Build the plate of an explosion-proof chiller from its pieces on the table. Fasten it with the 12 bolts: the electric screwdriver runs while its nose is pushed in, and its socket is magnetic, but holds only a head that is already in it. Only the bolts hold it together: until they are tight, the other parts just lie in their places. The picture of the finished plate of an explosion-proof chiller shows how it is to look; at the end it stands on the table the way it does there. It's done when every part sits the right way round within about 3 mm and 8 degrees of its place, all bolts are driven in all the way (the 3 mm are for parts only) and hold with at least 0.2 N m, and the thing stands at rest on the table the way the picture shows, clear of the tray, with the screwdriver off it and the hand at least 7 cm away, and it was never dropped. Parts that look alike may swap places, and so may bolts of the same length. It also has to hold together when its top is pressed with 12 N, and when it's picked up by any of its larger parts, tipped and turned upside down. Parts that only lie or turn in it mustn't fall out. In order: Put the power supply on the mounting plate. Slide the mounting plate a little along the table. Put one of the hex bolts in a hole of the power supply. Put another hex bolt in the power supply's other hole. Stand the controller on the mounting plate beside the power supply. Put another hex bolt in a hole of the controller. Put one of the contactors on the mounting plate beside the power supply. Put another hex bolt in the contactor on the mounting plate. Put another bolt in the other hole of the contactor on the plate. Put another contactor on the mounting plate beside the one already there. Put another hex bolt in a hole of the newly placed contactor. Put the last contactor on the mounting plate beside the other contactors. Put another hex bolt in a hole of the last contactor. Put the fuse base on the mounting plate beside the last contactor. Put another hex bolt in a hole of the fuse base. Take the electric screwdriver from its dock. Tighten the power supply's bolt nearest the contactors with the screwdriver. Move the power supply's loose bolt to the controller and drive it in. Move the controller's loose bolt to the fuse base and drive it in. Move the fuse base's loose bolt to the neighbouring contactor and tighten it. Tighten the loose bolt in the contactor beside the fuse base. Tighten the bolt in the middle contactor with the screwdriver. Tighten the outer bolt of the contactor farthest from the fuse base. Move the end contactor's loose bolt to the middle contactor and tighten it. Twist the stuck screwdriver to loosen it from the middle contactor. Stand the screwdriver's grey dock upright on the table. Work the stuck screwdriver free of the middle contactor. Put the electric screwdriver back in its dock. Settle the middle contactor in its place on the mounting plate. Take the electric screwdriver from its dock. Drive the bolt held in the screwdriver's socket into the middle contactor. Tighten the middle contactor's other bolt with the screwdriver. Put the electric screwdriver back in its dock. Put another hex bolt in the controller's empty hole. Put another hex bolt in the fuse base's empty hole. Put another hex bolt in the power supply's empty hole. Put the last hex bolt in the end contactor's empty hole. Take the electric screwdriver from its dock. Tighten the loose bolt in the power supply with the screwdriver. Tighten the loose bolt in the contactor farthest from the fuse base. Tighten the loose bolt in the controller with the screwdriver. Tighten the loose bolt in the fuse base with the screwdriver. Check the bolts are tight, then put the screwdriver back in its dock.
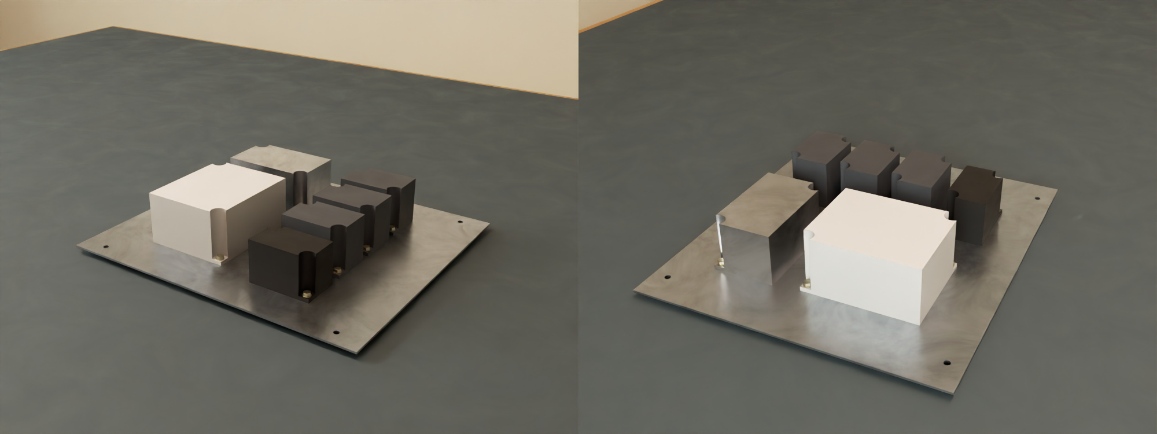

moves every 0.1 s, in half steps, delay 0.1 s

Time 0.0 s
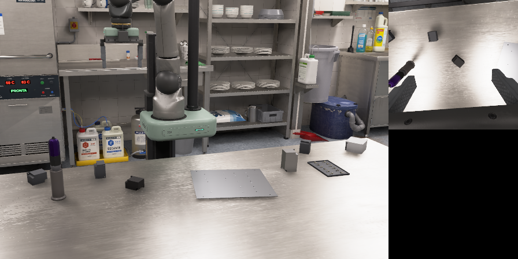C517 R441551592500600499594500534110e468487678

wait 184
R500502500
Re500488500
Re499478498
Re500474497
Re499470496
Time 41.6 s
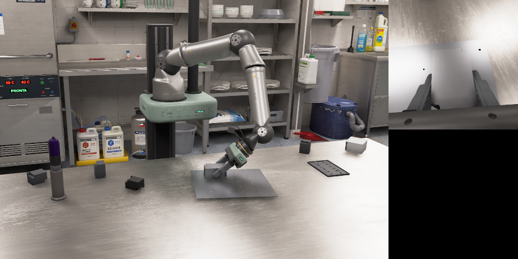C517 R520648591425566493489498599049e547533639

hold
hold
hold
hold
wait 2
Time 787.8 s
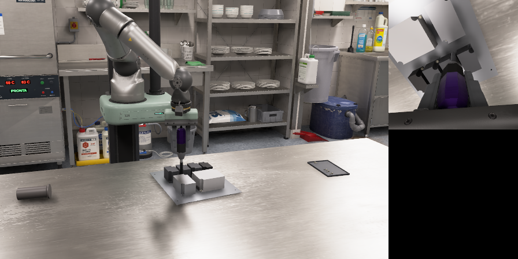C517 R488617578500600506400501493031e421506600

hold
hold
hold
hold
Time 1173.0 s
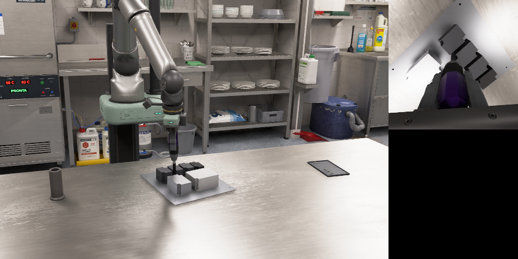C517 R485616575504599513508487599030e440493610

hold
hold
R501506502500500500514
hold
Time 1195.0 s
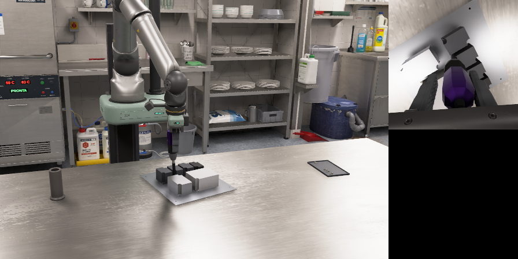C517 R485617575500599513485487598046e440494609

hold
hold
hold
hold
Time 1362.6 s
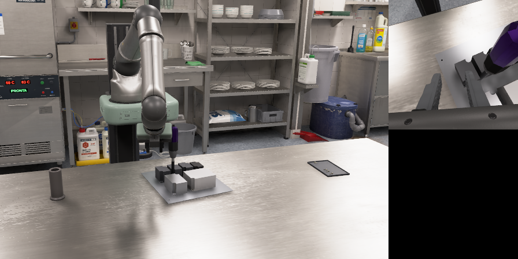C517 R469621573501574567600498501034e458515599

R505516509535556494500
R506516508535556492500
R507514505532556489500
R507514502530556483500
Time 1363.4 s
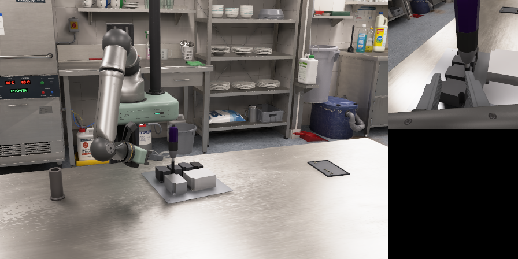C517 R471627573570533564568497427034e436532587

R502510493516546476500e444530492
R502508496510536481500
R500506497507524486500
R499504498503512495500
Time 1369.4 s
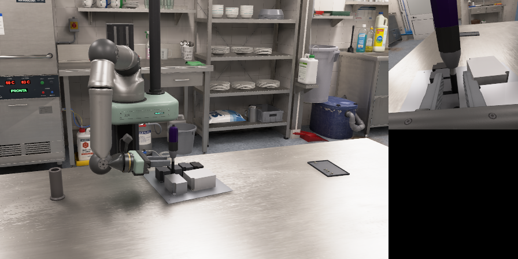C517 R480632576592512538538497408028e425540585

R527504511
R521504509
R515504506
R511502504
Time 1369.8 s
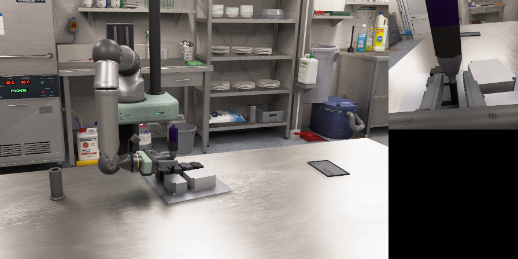C517 R486633578592512538538497408028e428540585

R507500502
hold
hold
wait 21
R500500500500500500472
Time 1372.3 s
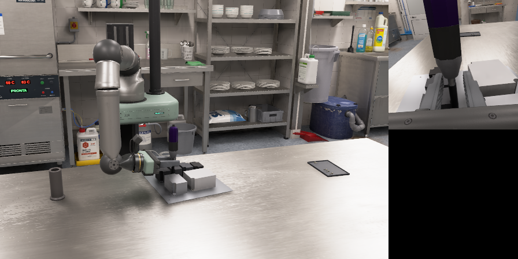C517 R487633578592512538538497408028e429540585

hold
hold
hold
hold
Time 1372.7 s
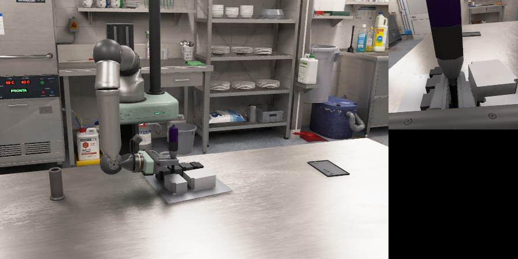C517 R487633579592512538538497408010e429540585

hold
hold
hold
hold
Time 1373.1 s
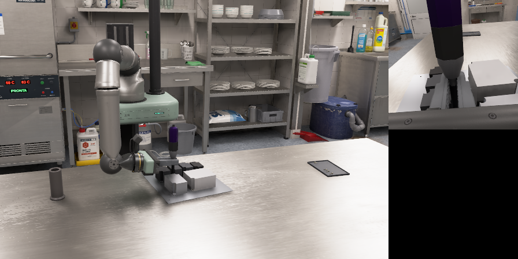C517 R487633579592513538538497408010e429540585

hold
hold
hold
hold
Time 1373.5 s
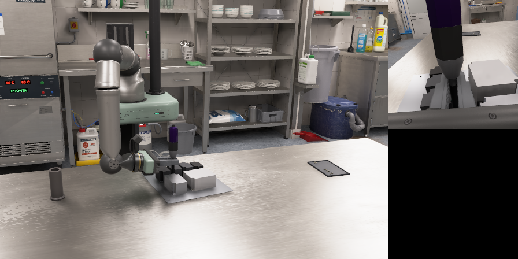C517 R487633579592513538538497408010e429540585

hold
hold
hold
hold
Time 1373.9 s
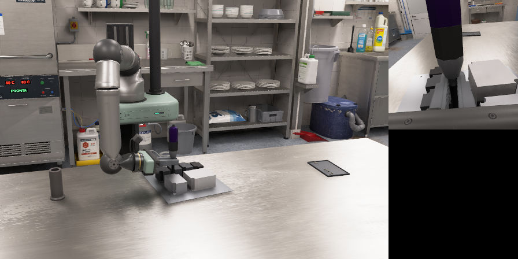C517 R487633579592513538538497408010e429540585

R500498500
hold
R502496499
hold
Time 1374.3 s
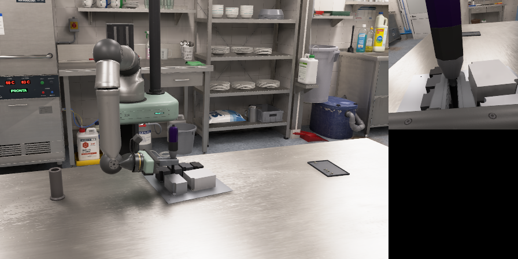C517 R487633579592513538538497408010e429539585

hold
hold
hold
hold
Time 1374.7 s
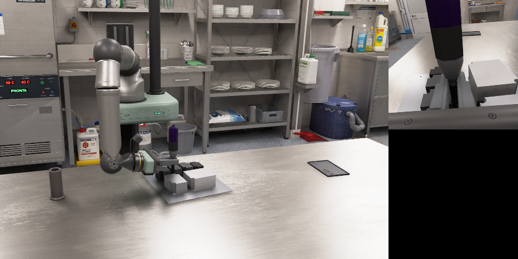C517 R487633579592513538538497408010e429539585

hold
hold
hold
hold
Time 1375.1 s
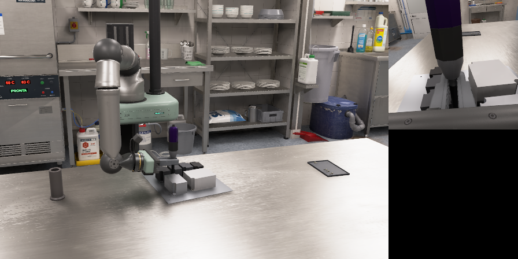C517 R487633579592513538538497408010e429539585

hold
hold
hold
hold
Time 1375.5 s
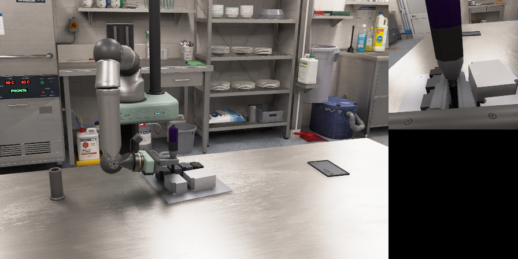C517 R487633579592513538538497408010e429539585

hold
hold
R499496498
R499494498
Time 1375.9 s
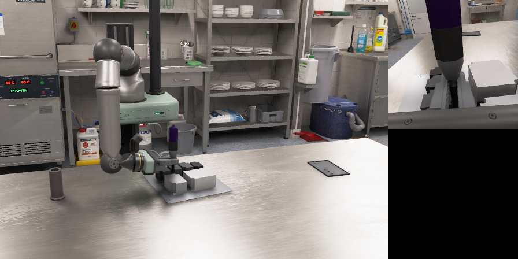C517 R487633579592513538538497408010e429539585

hold
hold
hold
hold
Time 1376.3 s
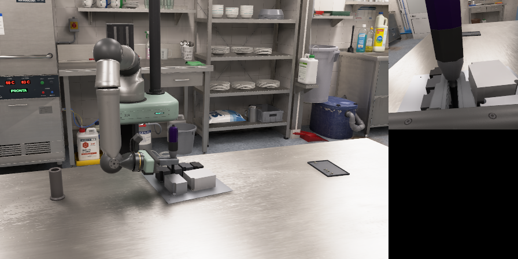C517 R487633579592513538538497408010e429539585

hold
hold
hold
hold
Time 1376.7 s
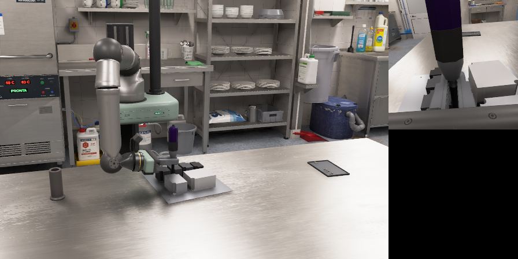C517 R487633579592513538538497408010e429539585

hold
hold
hold
R500494497
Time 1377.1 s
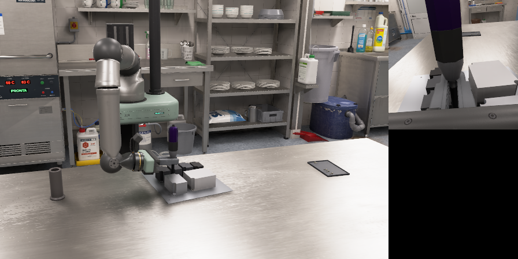C517 R487633579592513538538497408010e429539585

R500492497
hold
hold
hold
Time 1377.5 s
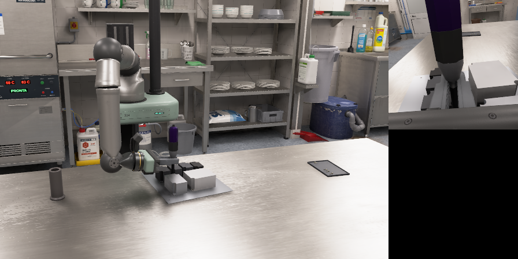C517 R487633579592513538538497408010e429538585

hold
hold
hold
hold
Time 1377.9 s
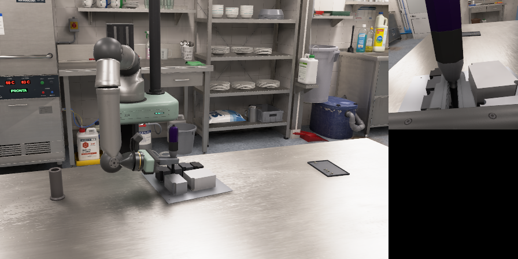C517 R487632579592513538538497408010e429538585

hold
hold
hold
hold
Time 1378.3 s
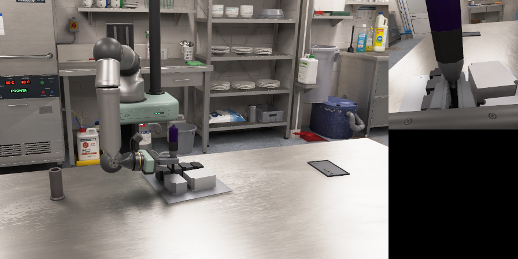C517 R487632579592513538538497408010e429538585

R500492497
R500490497
hold
hold
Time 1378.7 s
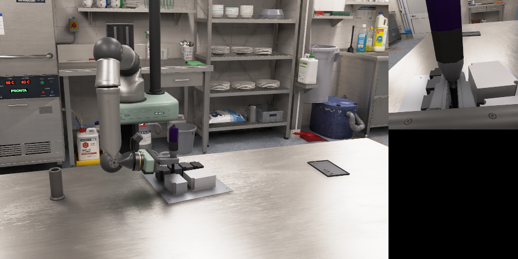C517 R487632579592513538538497408010e429538585

hold
hold
hold
hold
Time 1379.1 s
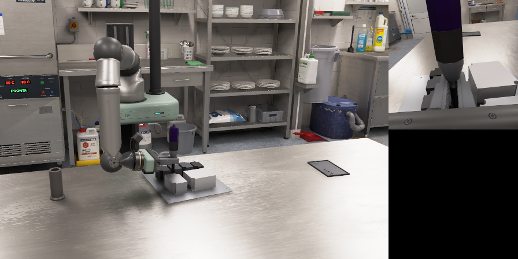C517 R487632579592513538538497408010e429538585

hold
R499494498
hold
hold
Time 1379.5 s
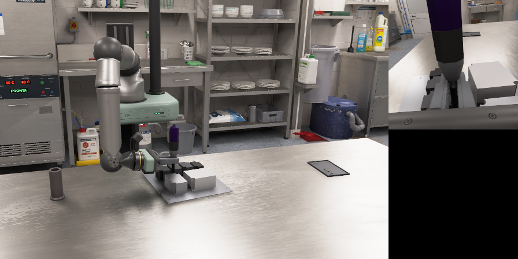C517 R487632579592513538538497408010e429538585

R499492498
R500490500
hold
R499490498
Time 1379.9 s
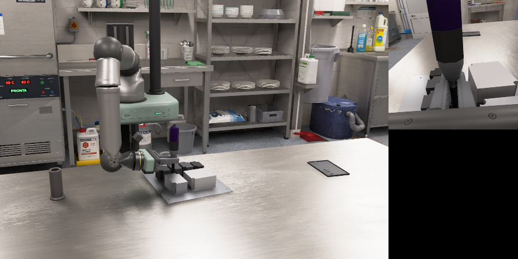C517 R487632578592513538538497408010e429538585

hold
hold
hold
hold
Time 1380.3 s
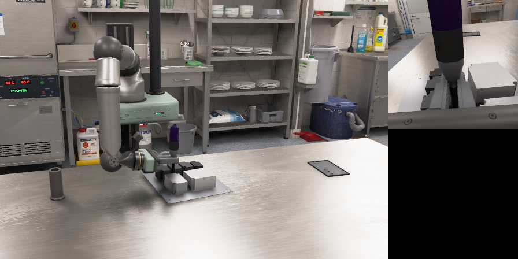C517 R487632578592513538538498408010e429537585

hold
hold
hold
hold
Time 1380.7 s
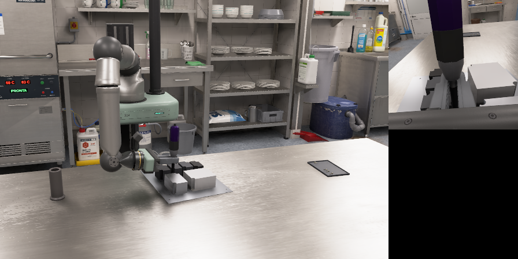C517 R487632578592513538538498408010e429538585

hold
hold
hold
hold
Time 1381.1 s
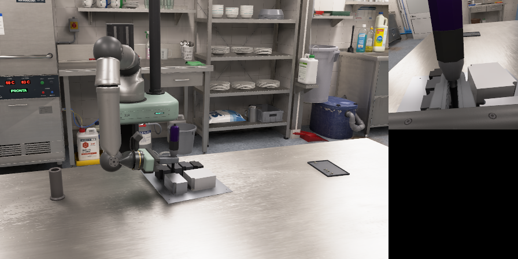C517 R487631578592513538538498408010e429537586

hold
hold
hold
hold
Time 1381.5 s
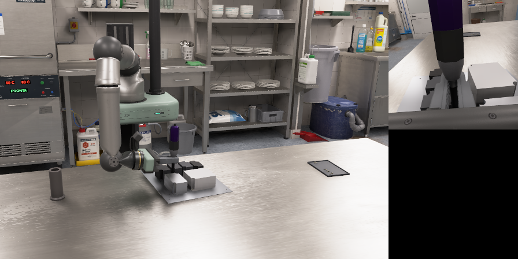C517 R487631578592513538538498408010e429537586

hold
hold
hold
hold
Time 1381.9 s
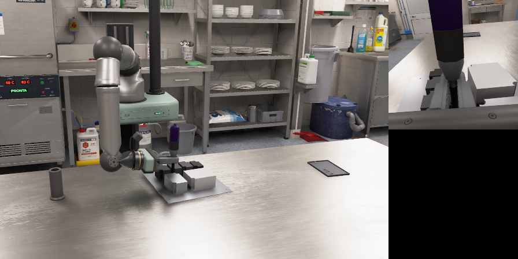C517 R487631578592513538538498408010e429538585

hold
hold
hold
hold
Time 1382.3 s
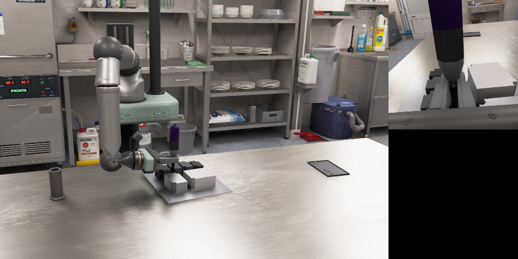C517 R487631578592513538538498408010e429537586

hold
hold
hold
hold
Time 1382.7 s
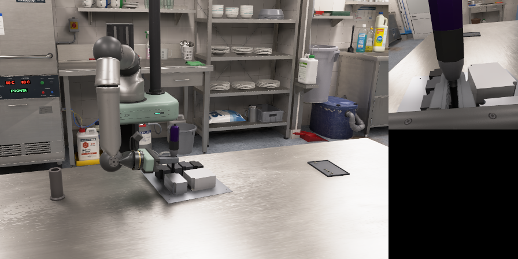C517 R487631578592513538538498408010e429537586

hold
hold
hold
hold
